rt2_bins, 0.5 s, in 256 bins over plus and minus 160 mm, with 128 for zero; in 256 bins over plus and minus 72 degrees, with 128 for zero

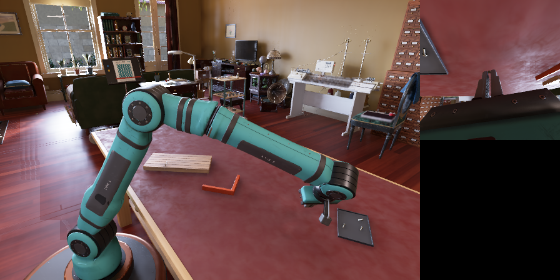R 333 -748 52, 56 25 -79, -41 91 0, 6. Base. Camera -438 -710 578, 85 36 -38, 39 -92 0

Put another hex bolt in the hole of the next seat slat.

0 148 213 130 120 146 125 245 128 128 128
